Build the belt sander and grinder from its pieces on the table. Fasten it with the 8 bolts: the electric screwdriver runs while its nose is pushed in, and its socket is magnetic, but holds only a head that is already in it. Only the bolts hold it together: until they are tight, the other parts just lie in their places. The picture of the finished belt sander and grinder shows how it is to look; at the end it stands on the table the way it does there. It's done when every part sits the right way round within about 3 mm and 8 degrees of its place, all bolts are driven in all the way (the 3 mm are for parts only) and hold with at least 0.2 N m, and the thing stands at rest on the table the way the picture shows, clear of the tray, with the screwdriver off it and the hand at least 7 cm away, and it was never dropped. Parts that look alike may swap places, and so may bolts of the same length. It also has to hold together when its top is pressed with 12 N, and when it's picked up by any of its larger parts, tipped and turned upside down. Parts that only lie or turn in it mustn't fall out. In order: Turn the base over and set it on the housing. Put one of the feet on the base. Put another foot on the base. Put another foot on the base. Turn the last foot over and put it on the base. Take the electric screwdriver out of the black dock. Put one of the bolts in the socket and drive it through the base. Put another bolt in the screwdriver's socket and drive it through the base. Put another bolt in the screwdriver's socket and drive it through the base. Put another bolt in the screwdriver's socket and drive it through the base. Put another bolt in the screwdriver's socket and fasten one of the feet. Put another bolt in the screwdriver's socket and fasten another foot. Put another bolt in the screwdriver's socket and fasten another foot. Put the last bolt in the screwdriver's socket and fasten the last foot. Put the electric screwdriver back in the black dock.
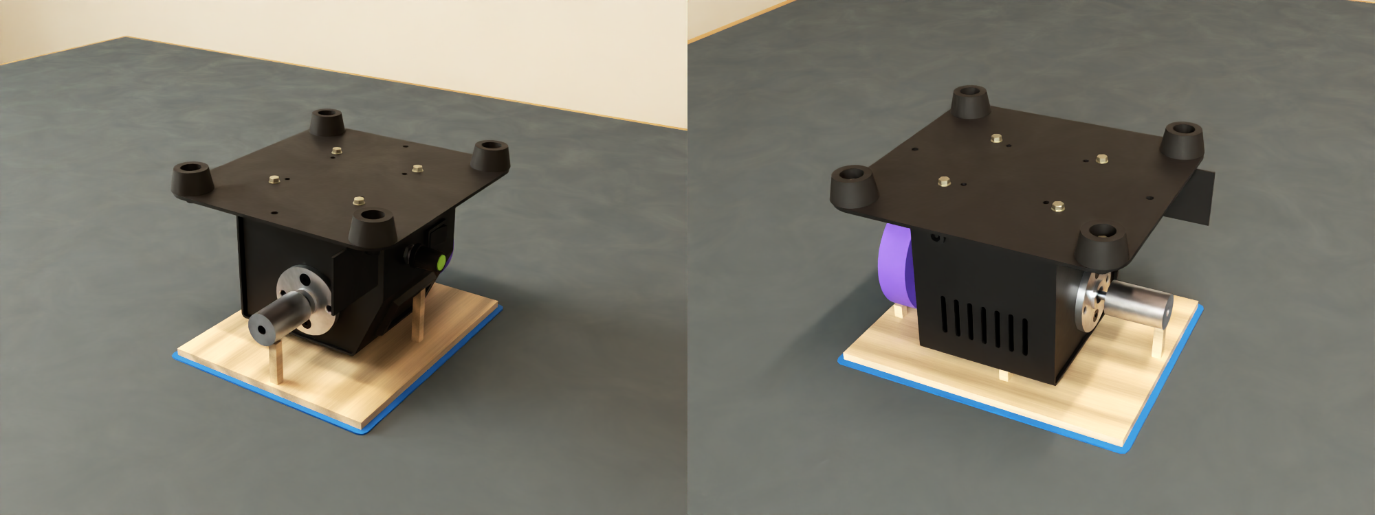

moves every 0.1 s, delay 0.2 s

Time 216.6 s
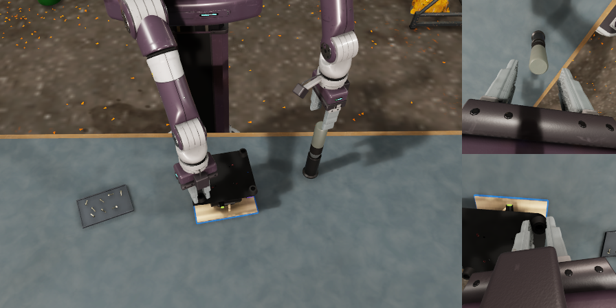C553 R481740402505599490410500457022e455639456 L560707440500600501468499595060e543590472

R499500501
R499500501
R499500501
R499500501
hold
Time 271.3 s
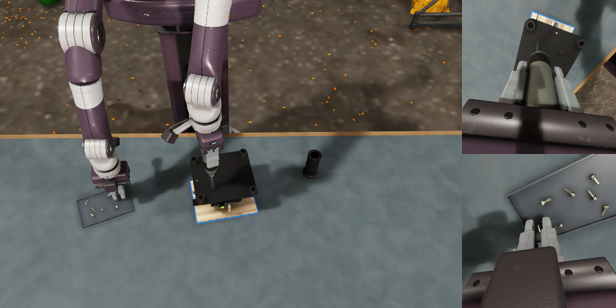C553 R420767419500600500401500484012e420647450 L489709411502600501468499595036e499603458

hold
L500503502
hold
hold
hold
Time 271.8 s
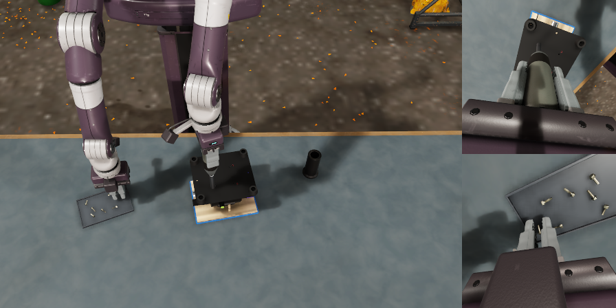C553 R420767419500600500401500484012e420647450 L489709411502600501468499595036e499603458

hold
L500503502
hold
hold
hold
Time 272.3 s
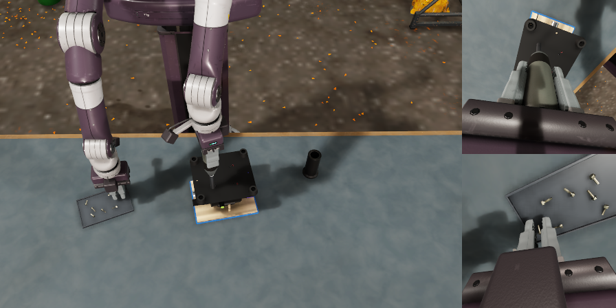C553 R420767419500600500401500484012e420647450 L489710411502600501468500595036e499603458

L500503501
hold
L500503502
hold
hold
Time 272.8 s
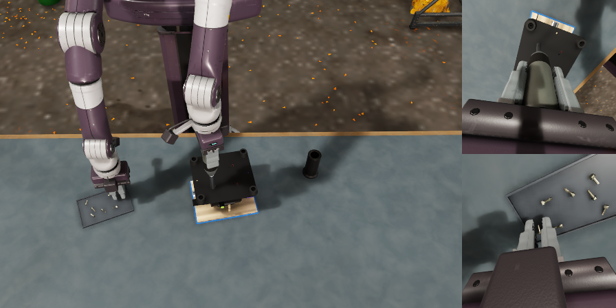C553 R420767419500600500401500484012e420647450 L489710411502600501468499595036e499603458

hold
R500500501500500500497
R501502502
R503506503500499500500 L500503502
R503507502
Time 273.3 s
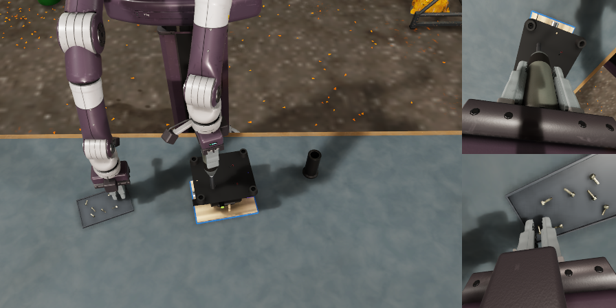C553 R420767419500600500401500484009e420647450 L489710411502600501468500595036e499603458

R501506501
R500503501
R500501501500500500492
L500503501
R500498501
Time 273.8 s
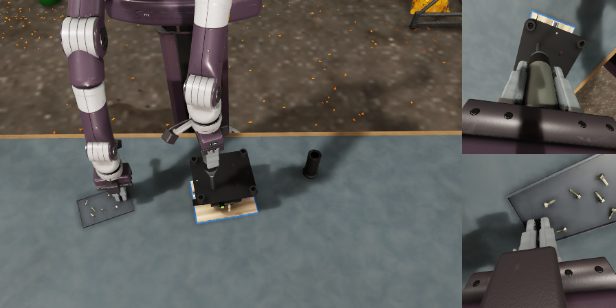C553 R421770420500600500401500484008e421650450 L489710411502600501468500595036e499603458

R501490501
R501479501500501499500 L500503502
R507475504500510495500
R514477508501521491500
R518481509502527488500
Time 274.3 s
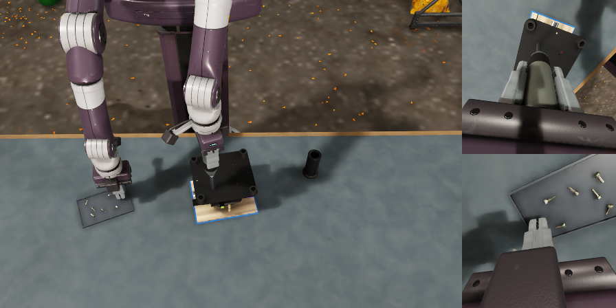C553 R421766420501600500401501484002e421646450 L489710411502600501468499595036e499604458

R519485509503528486500
R520486509504528485500
R521486509506529485500
R521486509507529485500
R521486509508528485500
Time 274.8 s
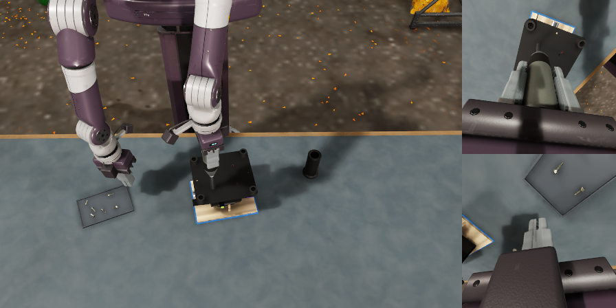C553 R430756424521598498407521531002e418636452 L489710411502600501468499595036e499603458

R522485509510527484500
R522485509511526484500
R520485510512525485500
R519485509513524485500
R517487508513521486500
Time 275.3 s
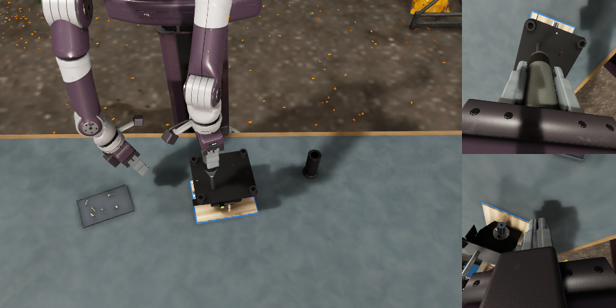C553 R441749429546589496444532576002e416632455 L489710411502600501468499595036e499603458

R514489507511517488500
R511492505509513491500
R508494504506509494500
R504496502503505497500
hold
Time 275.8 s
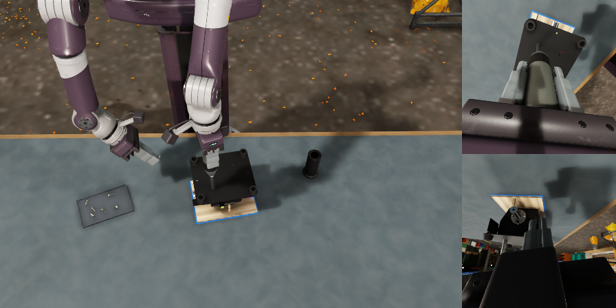C553 R449743433563578495482522596002e414631455 L489710411502600501468499595036e499604458

hold
hold
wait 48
L500502502
L500498502
L499493502
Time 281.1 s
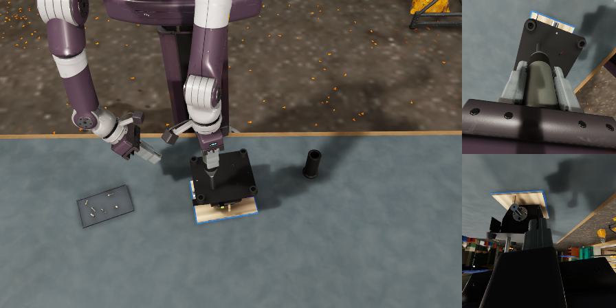C553 R450742433565576494486519597002e414631455 L489710411502600501468499595036e499603458

L499489502
L499484503500500502500
L499481509499500504500
L499481516498500507500
R501499502 L496486527496500514500
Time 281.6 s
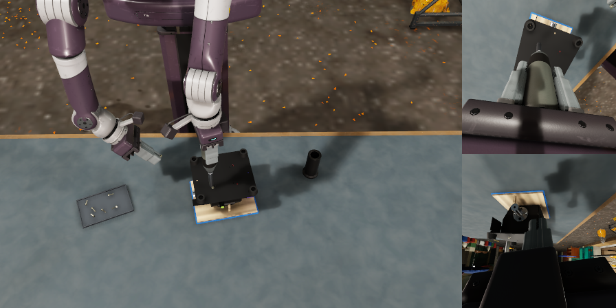C553 R450742433565576494486519597002e414631455 L488705411500600501468499595036e500600460

L493492538494500519500
L495495543494500521500
L496497543495500520500
L496501539494500520500e519502517
Re499501497 L495507534494500520500e519514515
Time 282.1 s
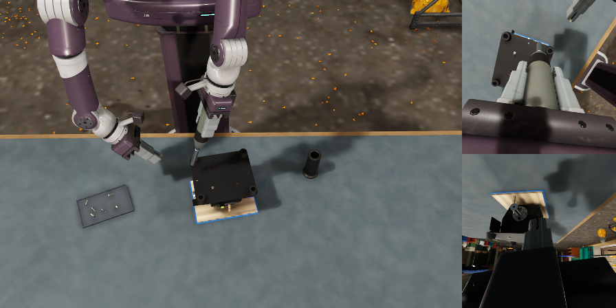C553 R450742433565576494486519597002e414631455 L485700428470595491468499595036e507587469

L495513527494500519500
L496517519495500516500e515528497
L498518513496500513500
L498516510496500511500
L499511507497500508500e509522493
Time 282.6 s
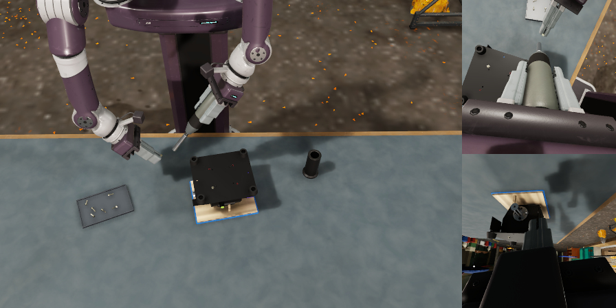C553 R450742433565576494486519597002e414631455 L482707442441578481468499595036e516594473

L500509506498500506500
L499504504
hold
L500500502
hold
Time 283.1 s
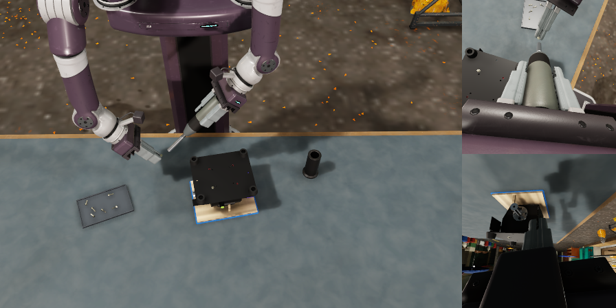C553 R450742433565576494486519597002e414631455 L482712445432570477468500595036e521604470

L500498501500500501500
L500498501
hold
hold
hold
hold
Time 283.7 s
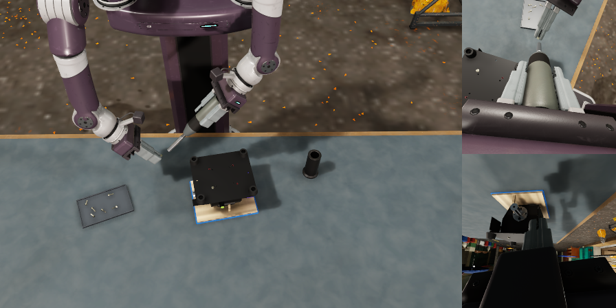C553 R450742433565576494486519597002e414631455 L482713445432570478468499595036e521604470

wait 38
L494500497
L488503493
L489504494
L493502497
R500498501 L495501500
L496502501
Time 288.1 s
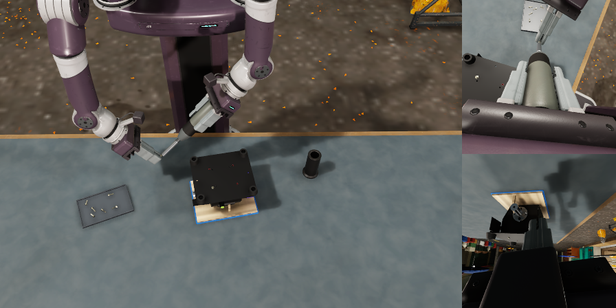C553 R450742433565576494486519597002e414631455 L478714442432570478468499595036e518606468

R501498502500500499500 L496503500
L495503500
L496502499
hold
L499499500499500500500
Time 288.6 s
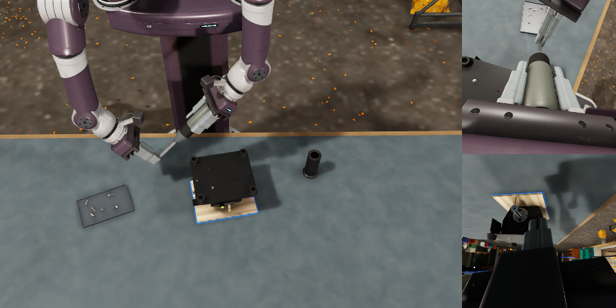C553 R450742433564576494487519597001e414631455 L476716442432570478468499595036e516608468

L500498501
L501498501
L501498501
L501498500
hold
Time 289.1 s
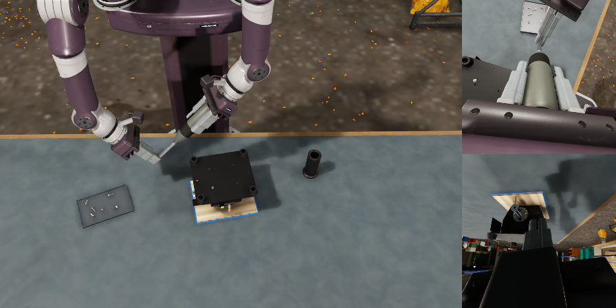C553 R450742433564576494487519597001e414631455 L476715442432570478469499595036e516607468

hold
hold
hold
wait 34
R501499501500500500517
hold
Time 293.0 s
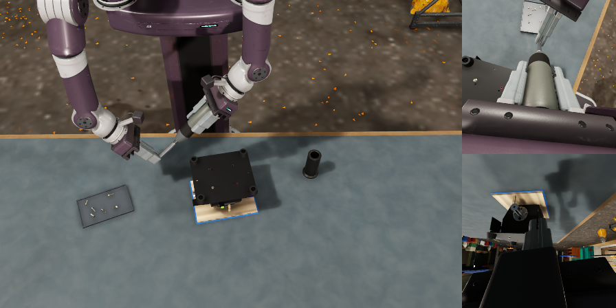C553 R450742433565576494487519597001e414631455 L476715442432570478469499595036e516607468

hold
hold
R499500501 L501497502
R494504499498497501500 L505494503
R489509498495493502500 L509489504500500500500
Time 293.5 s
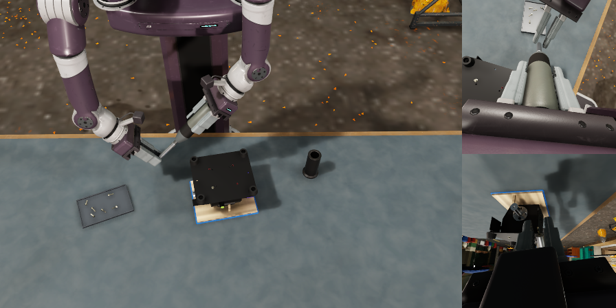C553 R450742433565576494487519597018e414631455 L476715441432570478468500595036e516607468

R488509498489486505500 L511482502502500495500
R489505498484479507500 L512475498504500489500
R489503498482475508500 L513468494506501484500
R490503497482474509494 L515466489507501480500
R490504498483474509500 L519472482507500477500
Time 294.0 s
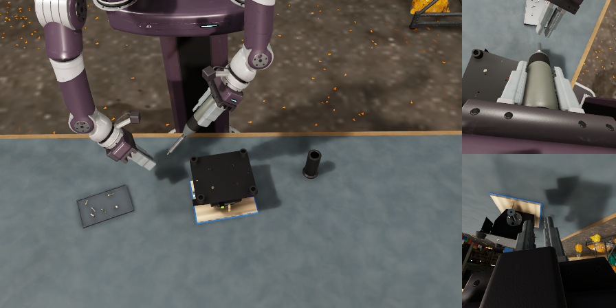C553 R445746432560580495461534585018e412634455 L482707441440578481468499595035e517598473

R490504498483474508500 L522482476507500476500
R491504497484474508500 L526490471506500477500
R491504497485473509500 L528496468505499478500
R491503499486472509500 L527499469505499480500
R491502498486471508500 L525499472504500483500
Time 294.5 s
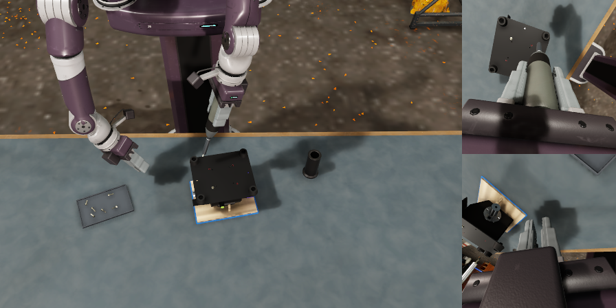C553 R439748430549587496422546541012e413633457 L494697430479598496469498595036e511586477

R490502498487471508500 L521499476502500488500
R490503499488471508500 L516498481500500494500
R490503499488470508500 L511499486
R490503498489470508500 L507501491499500499500
R490503498490470508500 L504504496
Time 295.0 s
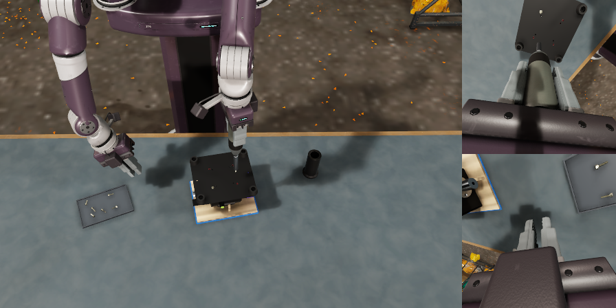C553 R434751428538593497409536481012e415633458 L505697417501600502468499595036e510594469

R490503498491470508500 L502505499
R490503499492470508500 L501503501
R489502498492469508500 L500500501
R489502498493469508500
R490502498494469508500
